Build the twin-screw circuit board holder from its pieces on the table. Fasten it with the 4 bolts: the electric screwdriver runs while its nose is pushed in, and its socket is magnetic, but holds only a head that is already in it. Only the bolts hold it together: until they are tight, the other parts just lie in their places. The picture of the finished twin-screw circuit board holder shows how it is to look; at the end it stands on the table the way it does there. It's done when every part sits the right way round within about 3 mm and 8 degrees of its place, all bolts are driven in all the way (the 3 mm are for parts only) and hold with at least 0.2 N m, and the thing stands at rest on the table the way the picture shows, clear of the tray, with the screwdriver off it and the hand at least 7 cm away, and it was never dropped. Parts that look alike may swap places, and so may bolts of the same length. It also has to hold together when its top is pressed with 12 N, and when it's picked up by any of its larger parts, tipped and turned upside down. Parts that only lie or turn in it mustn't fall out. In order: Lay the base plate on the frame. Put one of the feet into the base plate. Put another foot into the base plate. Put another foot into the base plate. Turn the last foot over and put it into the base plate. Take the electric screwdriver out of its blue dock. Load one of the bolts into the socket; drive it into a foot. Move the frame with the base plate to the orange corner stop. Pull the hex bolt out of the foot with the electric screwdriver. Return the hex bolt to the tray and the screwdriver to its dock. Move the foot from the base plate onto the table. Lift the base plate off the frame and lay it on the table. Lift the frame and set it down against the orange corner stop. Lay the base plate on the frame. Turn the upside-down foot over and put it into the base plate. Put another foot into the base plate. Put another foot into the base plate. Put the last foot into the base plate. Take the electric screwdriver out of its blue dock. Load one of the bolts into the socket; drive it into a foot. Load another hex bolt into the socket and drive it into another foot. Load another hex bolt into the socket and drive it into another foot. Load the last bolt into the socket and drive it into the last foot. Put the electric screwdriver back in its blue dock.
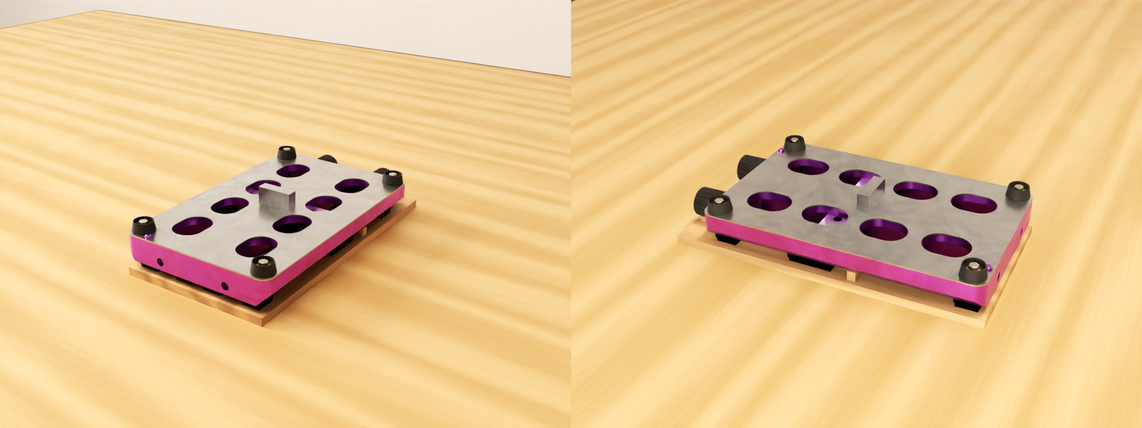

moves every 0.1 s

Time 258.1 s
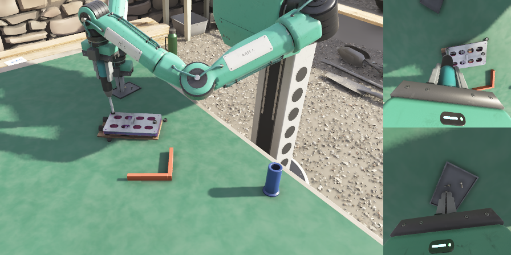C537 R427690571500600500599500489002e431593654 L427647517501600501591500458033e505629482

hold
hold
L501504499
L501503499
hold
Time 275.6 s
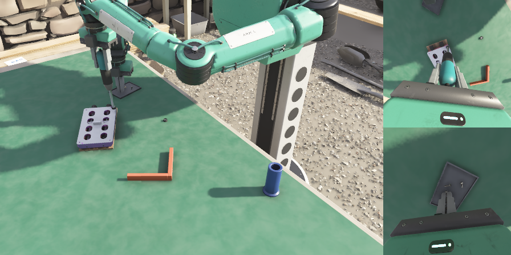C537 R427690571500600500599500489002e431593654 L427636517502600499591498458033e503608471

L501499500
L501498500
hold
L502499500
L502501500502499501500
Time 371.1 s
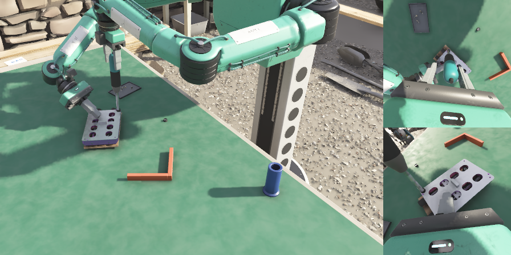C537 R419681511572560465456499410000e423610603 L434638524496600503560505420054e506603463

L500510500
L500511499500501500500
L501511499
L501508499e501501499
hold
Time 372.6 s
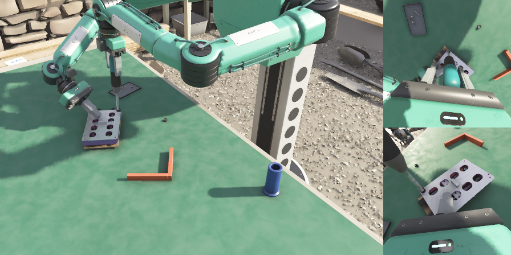C537 R419681511572560465457499410000e423609603 L434643524496600503557505418054e506605463

hold
hold
hold
hold
hold
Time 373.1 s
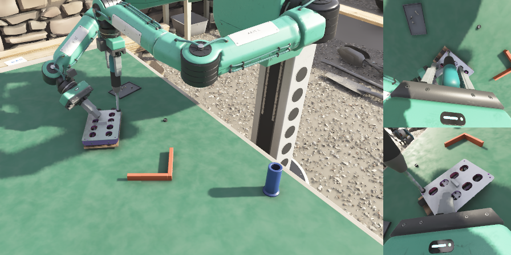C537 R419681511572560465457499410000e423609603 L434643524496600503557505418054e506605463

hold
hold
hold
hold
hold
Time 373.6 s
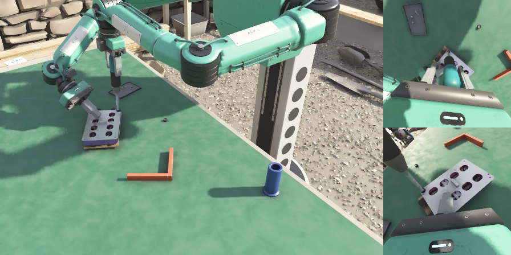C537 R419681511572560465457499410000e423609603 L434643524496600503557505418054e506605463

hold
hold
hold
hold
hold
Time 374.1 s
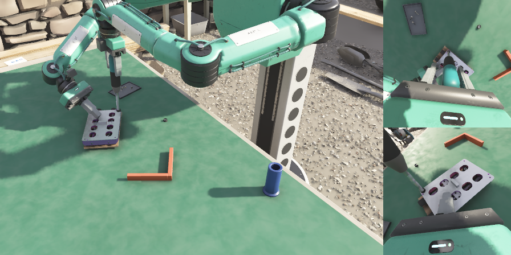C537 R419681511572560465457499410000e423609603 L434643524496600503557505418054e506605463

hold
hold
hold
hold
hold
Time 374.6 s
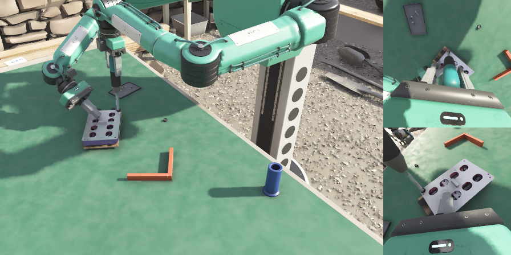C537 R419681511572560465457499410000e423609603 L434643524496600503557505418054e506605463

hold
hold
hold
hold
hold
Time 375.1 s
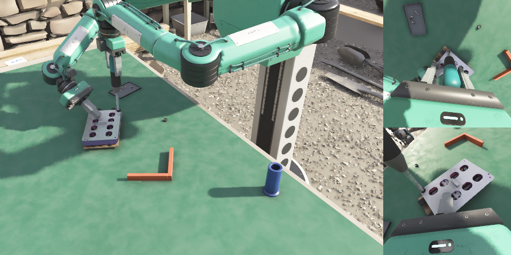C537 R419681511572560465457499410000e423609603 L434643524496600503557505418054e506605463

hold
hold
hold
hold
hold
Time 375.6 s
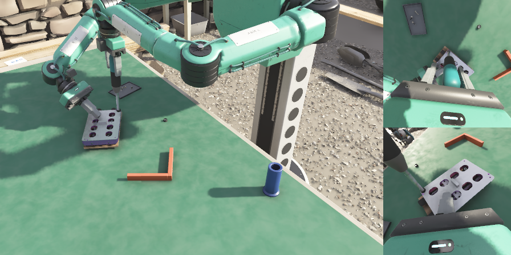C537 R419681511572560465457499410000e423609603 L434643524496600503557505418054e506605463

hold
hold
hold
hold
hold
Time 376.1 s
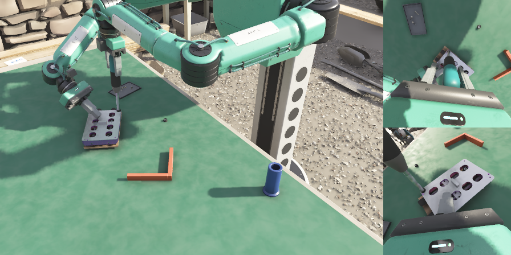C537 R419681511572560465457499410000e423609603 L434643524496600503557505418054e506605463

hold
hold
hold
L501501498501500500490
L503501496502500500500
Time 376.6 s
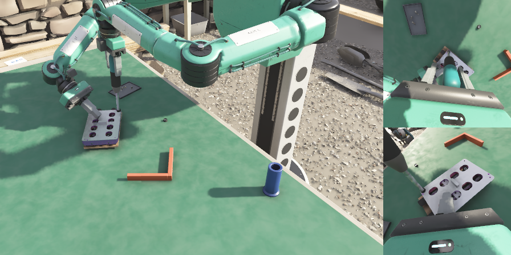C537 R419681511572560465457499410000e423609603 L434643524496600503557505418044e506605463

L504501496503500499500
hold
L501500499
hold
hold
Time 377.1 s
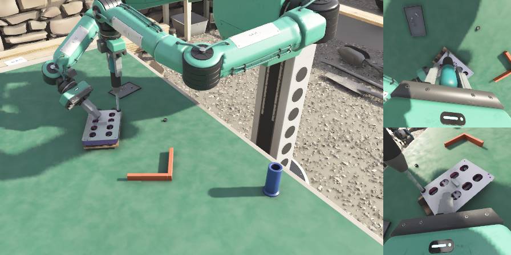C537 R419681511572560465457499410000e423609603 L435643523497600506557507418044e507606461

hold
hold
hold
hold
hold
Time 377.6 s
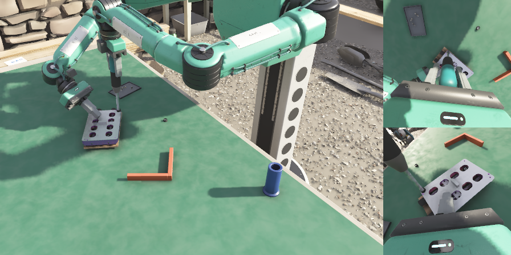C537 R419681511572560465457499410000e423609603 L435643523497600506557507418044e507606461

L501500500500500500460
L501500499500500500460
L500500499500500500490
L499500501501500501490
L500500501501500501490
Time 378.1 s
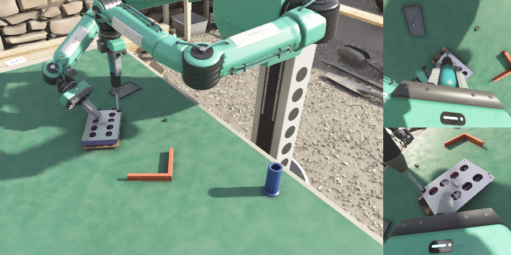C537 R419681511572560465457499410000e423609603 L436643523497600505557506418034e507606462

L500500500
hold
L499499500
hold
hold
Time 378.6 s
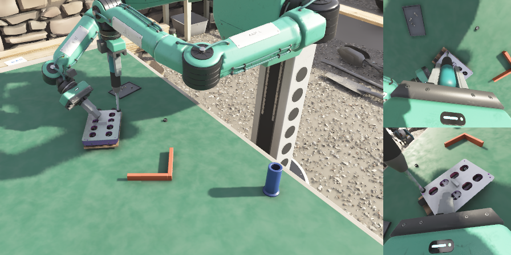C537 R419681511572560465457499410000e423609603 L436643523497600505557506418034e507606462

hold
hold
hold
hold
hold
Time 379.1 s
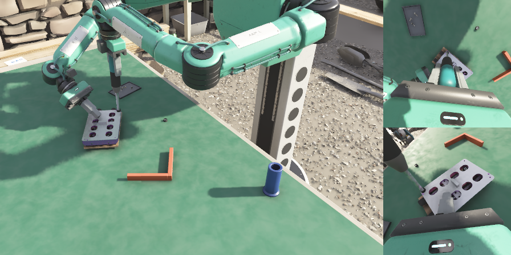C537 R419681511572560465457499410000e423609603 L435643523497600505557506418034e507606462

hold
hold
hold
hold
hold
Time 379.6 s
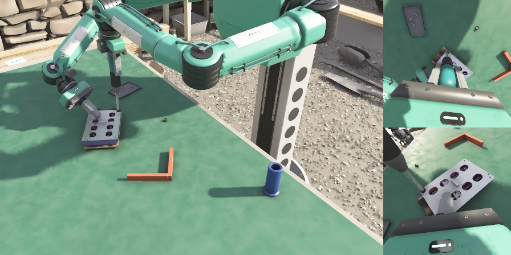C537 R419681511572560465457499410000e423609603 L435643523497600505557505418034e507606462

L500499500
hold
hold
hold
hold
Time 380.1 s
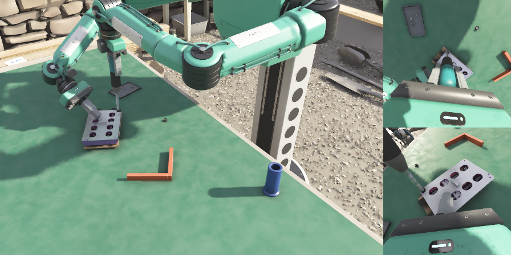C537 R419681511572560465457499410000e423609603 L436643523497600505557506418034e507606462

hold
hold
hold
hold
hold
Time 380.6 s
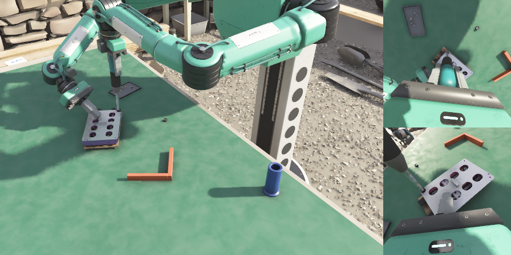C537 R419681511572560465457499410000e423609603 L436643523497600505557506418033e507606462

L500500500
L500499500
L500500500
hold
hold
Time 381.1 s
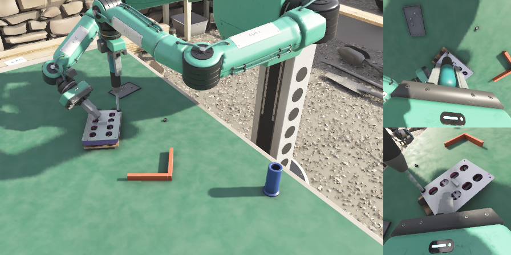C537 R419681511572560465457499410000e423609603 L436643523497600505557506418033e507606461

hold
L499499500
hold
hold
hold
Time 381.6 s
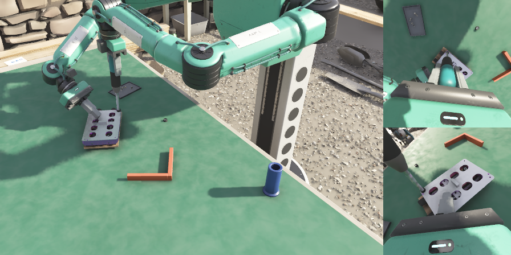C537 R419681511572560465457499410000e423609603 L436643523497600505557506418034e507606462

hold
hold
hold
hold
hold
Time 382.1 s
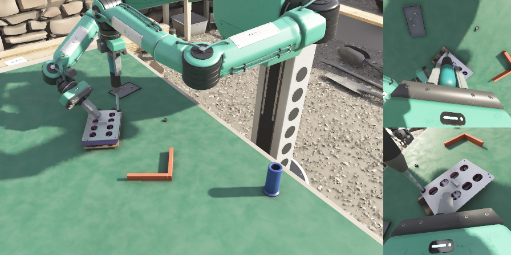C537 R419681511572560465457499410000e423609603 L435643523497600505557505418034e507606462

L500500500
hold
hold
hold
hold
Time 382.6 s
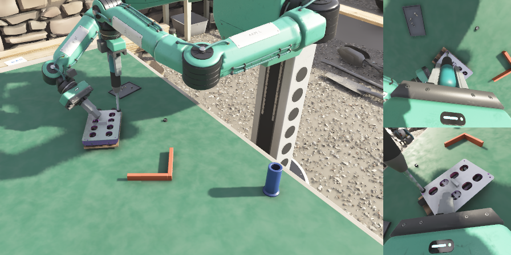C537 R419681511572560465456499410000e423609603 L436643523497600505557506418034e507606462

hold
hold
hold
hold
L500501500
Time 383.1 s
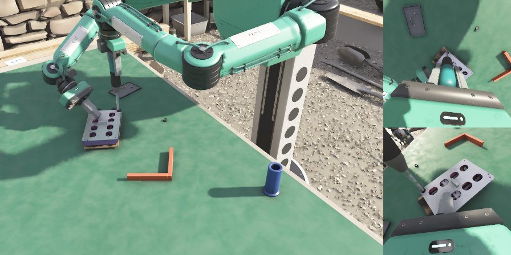C537 R419681511572560465456499410000e423609603 L436643523497600505557505418034e507606462

L500500500
hold
hold
hold
L500500499
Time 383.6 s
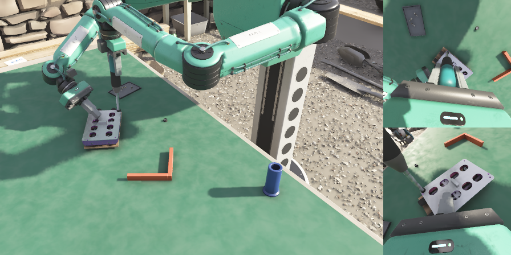C537 R419681511572560465457499410000e423609603 L436643523497600505557506418034e507606462

L500500499502500502500
L501500499502500502500
L501500499503500502500
L501500498
L501499498503500502500
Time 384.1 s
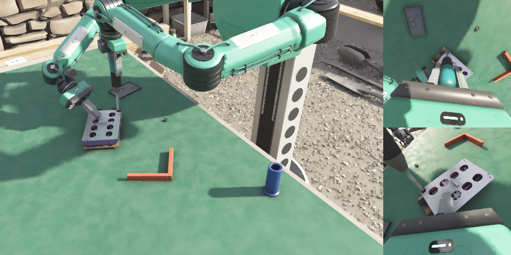C537 R419681511572560465457499410000e423609603 L436643523496600506557507418033e508607460

L502499497503500503500
L502499497503500503500
L502499497503500502500
hold
L501499498503500503500
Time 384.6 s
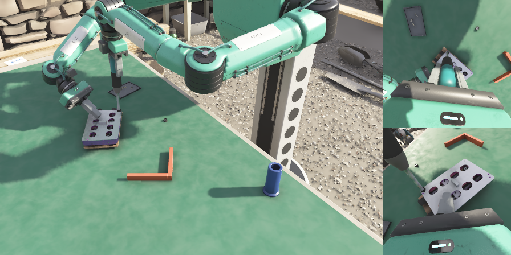C537 R419681511572560465457499410000e423609603 L437643522496600508557509418034e509607459

L501499497504500503500
hold
L501499497504500503500
hold
hold
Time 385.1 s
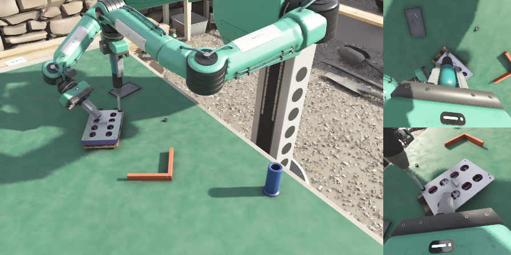C537 R419681511572560465457499410000e424609603 L437643521495600509556510418034e510608458

hold
hold
hold
hold
L499499498
